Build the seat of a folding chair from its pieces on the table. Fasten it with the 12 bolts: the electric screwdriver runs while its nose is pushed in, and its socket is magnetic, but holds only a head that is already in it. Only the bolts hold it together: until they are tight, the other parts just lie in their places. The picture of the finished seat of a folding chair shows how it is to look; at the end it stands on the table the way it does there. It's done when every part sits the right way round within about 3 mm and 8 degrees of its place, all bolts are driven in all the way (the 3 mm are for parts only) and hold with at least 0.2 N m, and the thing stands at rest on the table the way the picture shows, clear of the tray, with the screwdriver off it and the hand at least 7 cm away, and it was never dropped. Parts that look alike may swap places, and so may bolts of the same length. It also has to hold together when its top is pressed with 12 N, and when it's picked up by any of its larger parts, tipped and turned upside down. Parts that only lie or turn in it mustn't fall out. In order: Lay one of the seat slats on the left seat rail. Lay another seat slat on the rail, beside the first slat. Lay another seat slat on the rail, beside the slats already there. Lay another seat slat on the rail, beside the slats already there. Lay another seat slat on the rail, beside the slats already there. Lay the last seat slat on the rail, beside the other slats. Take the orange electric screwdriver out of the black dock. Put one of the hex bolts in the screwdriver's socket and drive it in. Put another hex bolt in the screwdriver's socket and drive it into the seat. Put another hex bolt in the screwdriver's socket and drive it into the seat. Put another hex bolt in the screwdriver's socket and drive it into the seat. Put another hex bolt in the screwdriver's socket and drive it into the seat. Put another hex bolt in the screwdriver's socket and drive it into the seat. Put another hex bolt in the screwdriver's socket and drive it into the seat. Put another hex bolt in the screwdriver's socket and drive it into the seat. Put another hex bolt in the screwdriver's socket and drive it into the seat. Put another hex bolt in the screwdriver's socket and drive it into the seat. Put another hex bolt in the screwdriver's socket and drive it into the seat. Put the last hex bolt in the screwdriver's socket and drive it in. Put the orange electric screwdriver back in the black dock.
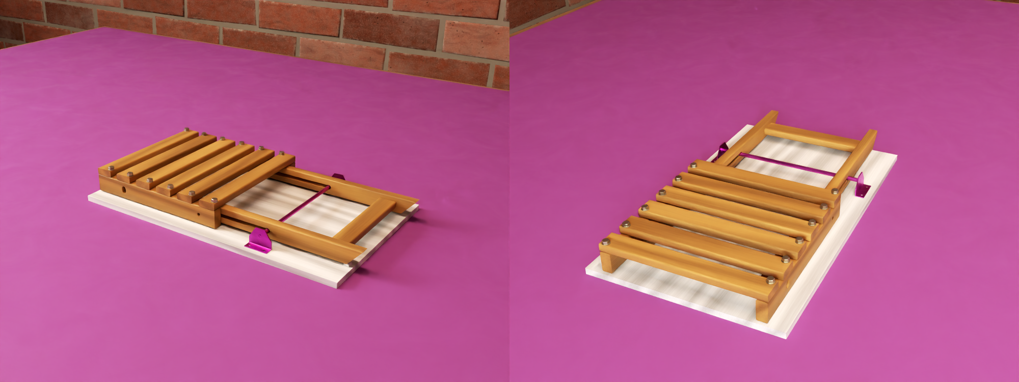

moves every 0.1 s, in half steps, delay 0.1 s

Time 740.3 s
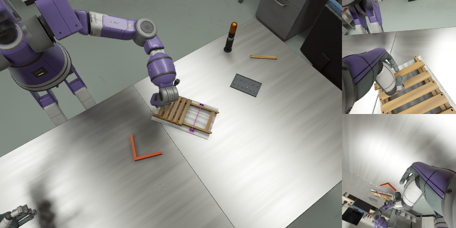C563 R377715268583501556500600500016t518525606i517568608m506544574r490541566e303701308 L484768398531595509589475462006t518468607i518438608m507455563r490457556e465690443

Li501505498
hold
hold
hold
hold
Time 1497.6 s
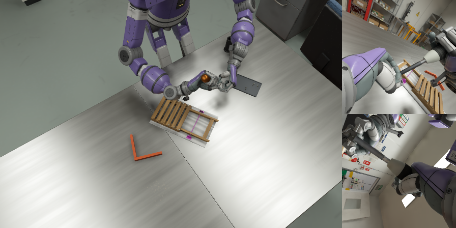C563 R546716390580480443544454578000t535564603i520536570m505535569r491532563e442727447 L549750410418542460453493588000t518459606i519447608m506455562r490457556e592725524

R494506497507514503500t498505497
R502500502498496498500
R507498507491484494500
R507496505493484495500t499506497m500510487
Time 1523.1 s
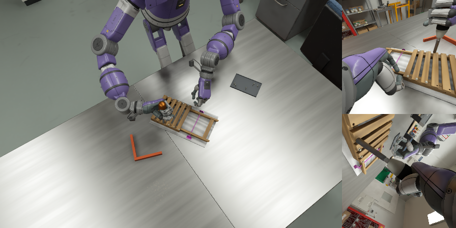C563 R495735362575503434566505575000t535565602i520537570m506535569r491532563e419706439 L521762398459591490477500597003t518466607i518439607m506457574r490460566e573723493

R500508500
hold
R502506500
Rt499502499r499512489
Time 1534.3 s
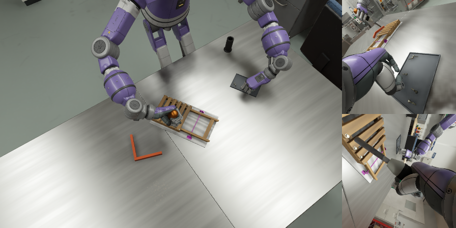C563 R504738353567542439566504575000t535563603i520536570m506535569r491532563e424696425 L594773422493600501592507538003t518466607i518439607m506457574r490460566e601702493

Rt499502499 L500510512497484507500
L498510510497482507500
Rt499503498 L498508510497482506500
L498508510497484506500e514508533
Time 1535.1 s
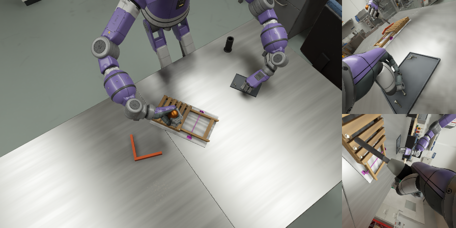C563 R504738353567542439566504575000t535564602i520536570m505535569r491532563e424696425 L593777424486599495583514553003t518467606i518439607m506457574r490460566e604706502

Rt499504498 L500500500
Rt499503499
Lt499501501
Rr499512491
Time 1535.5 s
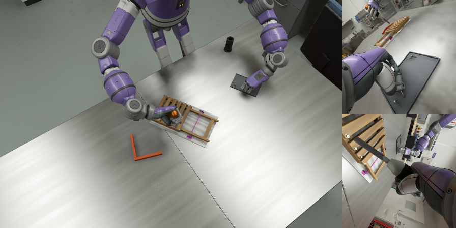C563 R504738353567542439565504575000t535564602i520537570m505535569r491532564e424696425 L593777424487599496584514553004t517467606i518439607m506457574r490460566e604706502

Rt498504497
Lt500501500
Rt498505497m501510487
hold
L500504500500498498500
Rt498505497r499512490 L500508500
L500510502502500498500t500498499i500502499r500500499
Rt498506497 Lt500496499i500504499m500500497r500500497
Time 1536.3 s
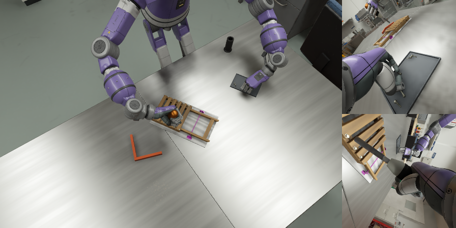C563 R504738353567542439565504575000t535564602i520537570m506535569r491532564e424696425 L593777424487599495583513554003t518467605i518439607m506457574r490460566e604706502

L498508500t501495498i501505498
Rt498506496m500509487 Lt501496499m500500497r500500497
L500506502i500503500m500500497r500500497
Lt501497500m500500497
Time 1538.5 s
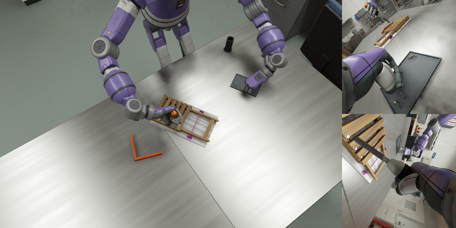C563 R504738353567542439566504575000t535563602i520536570m505535569r491532563e424696425 L593777424487599496583513554000t518459605i519448605m507455563r490457556e599712502

Rt499503499 L500502500t501496498
Rt499502499i501509485 Lt501496498i501503499
hold
L500502500
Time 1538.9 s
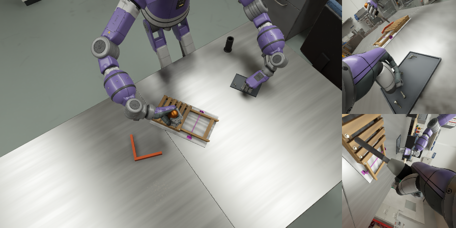C563 R504738353567542439566504575000t535563603i520536570m506535569r491532563e424696425 L593777424488599496583512554000t518459605i520448605m507455563r490457556e599712502

Rm500509487r499512490
Rt499503499
L500500502
Rt498504498 L499498504
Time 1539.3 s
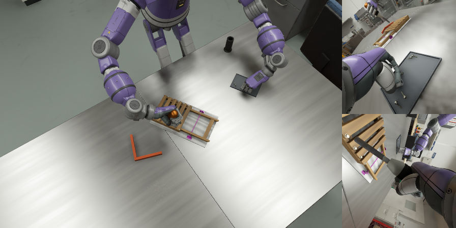C563 R504738353567542439566504575000t535563603i520536570m506535569r491532563e424696425 L593777424488599497584512554000t518459605i520448606m507455563r490457556e599712502

Rm499510487 L501488504
Rt498505497 L500478502i500503499
L500476498
Rt498505497 L500484498t500495498
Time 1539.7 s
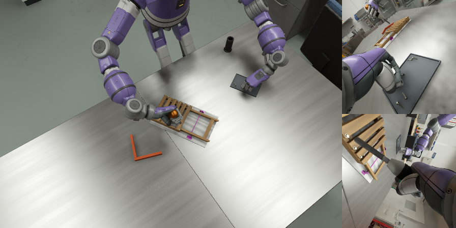C563 R504738353567542439565504575000t535564603i520537570m505535569r491532563e424696425 L593773424488599497584512554000t518459605i520448606m507455563r490457556e600711504

hold
Rt498506497r498512490 Li500504499
Rt498506496
Rm500510487
Lt501495497
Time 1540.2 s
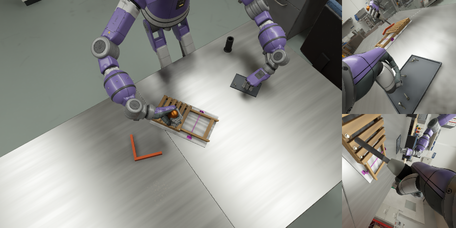C563 R504738353567542439565504575000t535564602i520537570m505535569r490532563e424696425 L593772424488599496584512554000t517458606i520448607m507455563r490457556e601711504

Rt498506496 Li501504498
hold
hold
Rr499512490
Rt498507496m501510487
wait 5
Rt498507495r499512491 Lt501496498i500503499m500500501r500500501
Rm500510487 Lt500501499i499499500m500501506r500501505
Lt500505500i499495501m500501509r500500507
Lt500505501i499494501m500501506r500502508
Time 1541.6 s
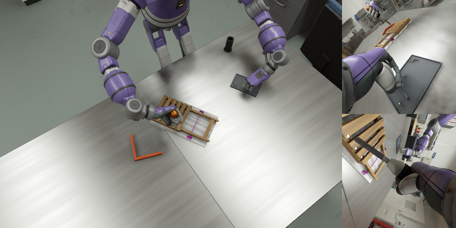C563 R504738353567542439565504575000t535565602i520537570m506535569r491532564e424696425 L593772424488599496584512554000t517461606i519445607m507456570r490458562e601711504

Rt498507495 Lt500504501r500502506
Li500499500m499500502
Rr499512490 Lt500503500i500498500
Lm500500502
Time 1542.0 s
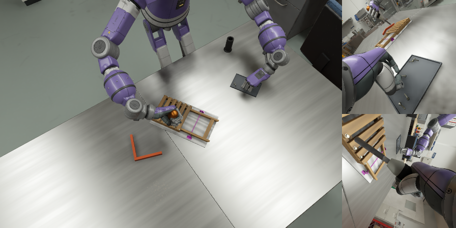C563 R504738353567542439565504575000t534565601i520537570m506535569r491532564e424696425 L593772424488599496584512554001t517465606i518441608m506457572r490460566e601711504

Lm500500502
Rt498507496m499510487
hold
hold
hold
Rt498508495
hold
hold
Ri502508485m500510487
hold
hold
Rt499504497
Rt499501499
hold
Rt499502499
hold
Rt499502499m501510487
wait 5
Ri501509485m500510487
hold
hold
hold
Rt499503498m499510487
Rt499504498
hold
Rt498504498
hold
Rt498505497
hold
Rm500510487
Rt498505497
Rt498506497
hold
hold
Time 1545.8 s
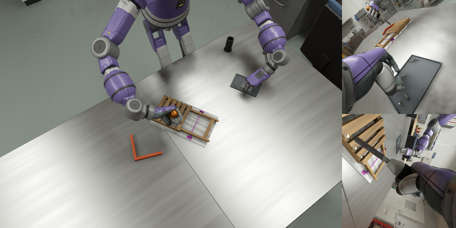C563 R504738353567542439565504575000t535565602i520537570m505535569r491532563e424696425 L593772424488599496584512554003t517466606i518440608m506457574r490460566e601711504

Rt498506496
hold
Rm501510487
Rt498507496
hold
Rt498507495
hold
hold
Rm500510487
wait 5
Rt498507496m499510487
Ri502509485r498512489
hold
hold
Rr499512490 Li499499500
L500504502
Rt498508495m500510487 L499508504498500502500t500501500i500499500
Rt498504497 L499512506
Rt499502499 L499512504
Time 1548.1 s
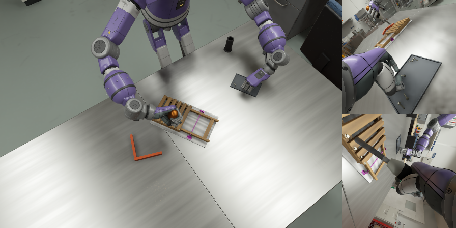C563 R504738353567542439565504575000t535565602i520537570m505535569r491532563e424696425 L593773425487599496583513553004t517467606i518439608m506457574r490460566e600712504

Rt500501499 L502512502
L500510502500502502500
L500510502
L500512500
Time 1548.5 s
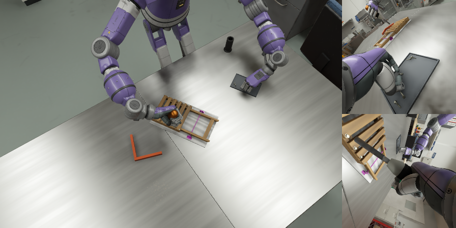C563 R504738353567542439566504575000t536563603i520536570m505535569r491532563e424696425 L593776425486599496584514553004t517467606i518439608m506457574r490460566e599712503

Rt498503498 L500512500
Rm501510487 L500500500
Rt498504498r499512490
Lt500501501
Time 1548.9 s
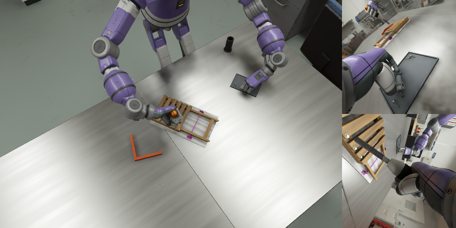C563 R504738353567542439566504575000t535564602i520536570m506535569r491532563e424696425 L593777425486599496584514553004t517467606i518439608m506457574r490460566e599712503

hold
Rt499502499m500510487
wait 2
L500500502500500498500
L498504502503500493500
Rt499503499 L498506500506500489500t500498501i500502500
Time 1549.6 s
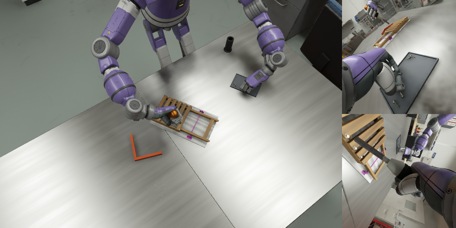C563 R504738353567542439565504575000t535563603i520536570m506535569r491532563e424696425 L593777425489599497584511553004t517467606i518439608m506457574r490460566e599712504

Rt498504498 L498506500506500491500t501498500i500502499r500500499
Lt501496499i501504498m500500498r500500497
Rt499503498m499510487 Lt501495497i501505497m500500497
Rt499502499i501509485 Lt501495498m500500497r500500497
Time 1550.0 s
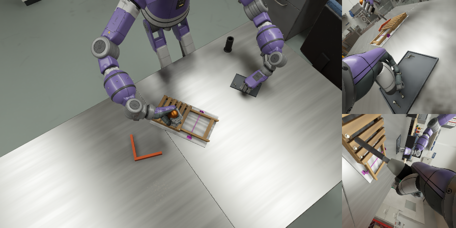C563 R504738353567542439566504575000t535563603i520536570m506535569r491532563e424696425 L593777425492600499584507553000t518463604i519443606m506457572r490460564e600712503

L500504500t500497499i500503499m500500497r500500497
Lt500498500i500502500m500500497
Rt499503498 L500504500t499505503i499496503m500500502r500500504
Lt499505503i499497502m500500505
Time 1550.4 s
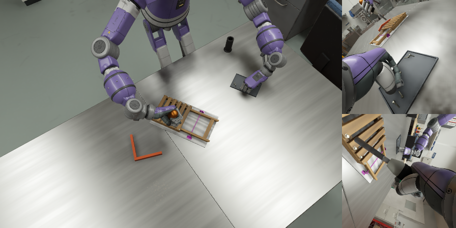C563 R504738353567542439565504575000t535563603i520536570m505535569r491532563e424696425 L593778425492600499584507553000t518460603i519445605m506457569r490460562e599712503

Rt499504498m500510487r499512491 L500506500t500502502i500500501m500500504r500500503
Rt498504498 Lt500498500i500503499m500499498r500499498
Lt500497500i500504499m500500497r500500497
Rt498505497 Lt500497500m500500497r500500497
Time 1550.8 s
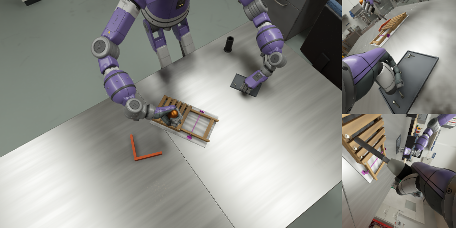C563 R504738353567542439566504575000t535564603i520537570m505535569r491532564e424696425 L593778425492600499584508553000t518460604i519446606m506457570r490460563e599712503

L500506502t500497500m500500497r500500497
Lm500500497
Rt498505497r499512490 Lt500499500i500502500m500500497r500499497
L500506502t500500501i500501500m500500497
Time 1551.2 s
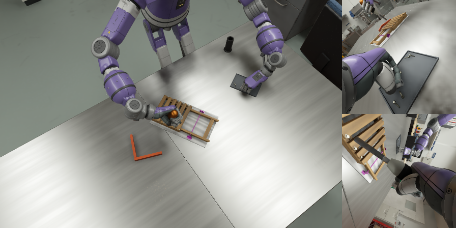C563 R504738353567542439565504575000t535564603i520537570m505535569r491532564e424696425 L593778425492600499584508553000t518460604i519446606m506457567r490459560e599712503

Rt498506497 Lm500499499
Rt498506496 Lr500499500
Rm501510487 Lm500500501
Rt498506496
Lm500500501
Rt498506496
Le466530496
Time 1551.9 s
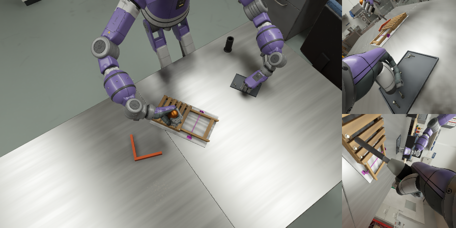C563 R504738353567542439565504575000t535565602i520537570m506535569r491532563e424696425 L593777425492600499584508553000t518460604i519446606m506456567r490458559e599712503

Rt498507496m500510487
Lt500498500i500502500
L500504502
L500500502t500499500
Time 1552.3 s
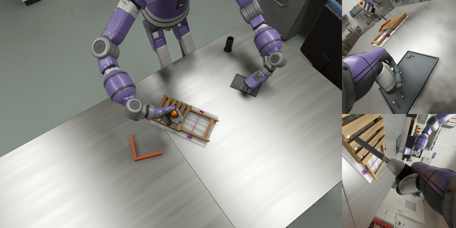C563 R504738353567542439566504575000t535565602i520537570m506535569r491532563e424696425 L593777425492600498584508553000t518460604i519446606m506456567r490458559e595716503

L502496502
L500484502t500498500
Rt498507495 L500472500i501503499
L500474500t501496499m500500499r500500499
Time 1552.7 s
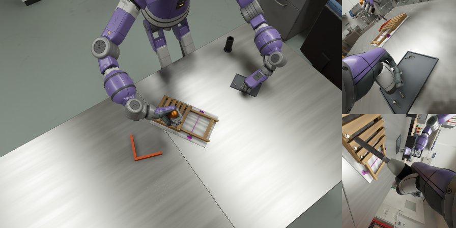C563 R504738353567542439565504575000t535565602i520537570m506535569r491532563e424696425 L593775425492600499584507553000t518460605i519446607m507456567r490458559e596716504

Rm499510487 L500484500t501496498i501505498m500500498
Lt501495497i501505497r500499498
Lm500499498r500499498
Rt498507495 Lm500499498
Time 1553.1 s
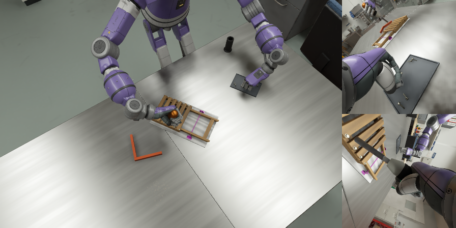C563 R504738353567542439565504575000t534565602i520537570m505535569r491532563e424696425 L593772425492600499584507553000t518460605i520447607m507456565r490457557e597715504

Li500505497r500500499
Rm500510487
Lt501494497
hold
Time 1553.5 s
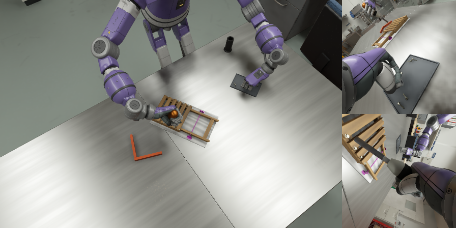C563 R504738353567542439565504575000t534565601i520537570m505535569r491532563e424696425 L593772425492600499584507553000t518460605i519447607m507455563r490457556e597715504

Rt498507496
hold
hold
hold
Rt498508495i502509486
hold
hold
Rt499505497m501510487
Rt499502499
Rt499501499
Ri502508485
Rm500510487
Rt499502499
hold
hold
hold
Ri501509485
Rm499510487
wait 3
Rt499503498
Rt499504498
Rt498504498m500510487
Rt498505498
hold
Rt498505497
hold
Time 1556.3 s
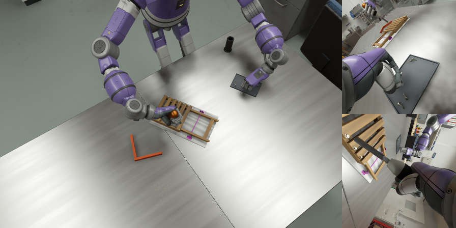C563 R504738353567542439566504575000t535564602i520537570m505535569r491532563e424696425 L593772425492600499584507553000t518459605i519447607m507455563r490457556e597715504

hold
Rt498506496
R500496500r498511489 L500498500
R502488502 L502488500
R503478505500500498500 L502478500500498500500
R509468508501500494500t498506496r499512490 L498464502502496502500
R514462513502500490500 L492454500503492507500
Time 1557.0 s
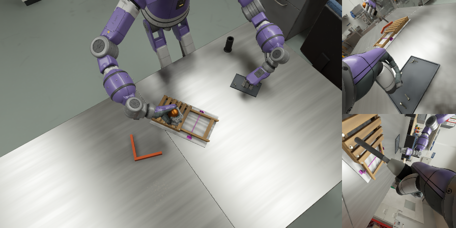C563 R505734354568540439566503575000t535564602i520537570m505535569r490532563e423695426 L593768425492600499584507554000t518459605i519447607m507455563r490457556e598715505

R522460523503498484500 L483448493506484513500
R529460530502498480500t498507496m501510487 L472450487510476520500
R534464533503498476500 L461458482515464529500
R536466535503498474500 L455466481516456536500
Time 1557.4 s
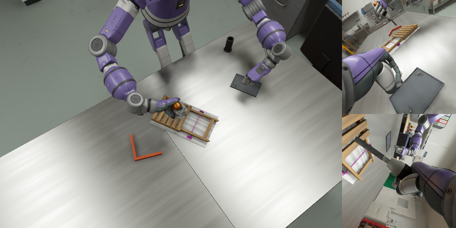C563 R511726359574531440565493576000t535565602i520537570m506535569r491532563e421696428 L587758423478598503572514568000t518459605i519447607m507455563r490457556e598715506

R536466535503498474500 L451474480517450540500
R536466535503498474500 L451478480519450540500
R538468536503498474500 L449482480518448542500
R540472534501498474500m500510487 L449484480518448542500
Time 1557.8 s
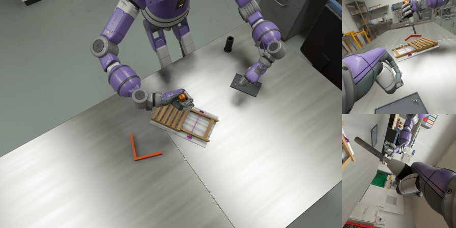C563 R520718367579516441561479577000t535565602i520537570m506535569r491532563e422702432 L574752419447585502533519592000t518459605i519447607m507455563r490457556e593721509

R540474536501498472500 L446490482518448542500
R540478538503498472500 L446494482518450542500
R538480538503498472500t498507495 L446500482519450540500
R539480540501498472500 L445502481519450540500
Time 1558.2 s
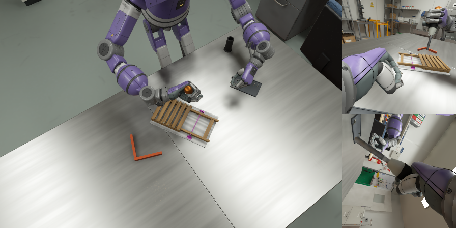C563 R529712375582500443554466577000t535565602i520537570m506535569r491532563e426711436 L562751414426566489494509599000t518459606i519447607m507455563r490457556e584728515

R543482541502498470500 L442502483519450540500
R544484539503498472500 L444500483517452538500
R544488539503498474500t498507495m499510487 L450500484514458533500i501505498e457520524
R538492536502498478500 L461500489511468527500
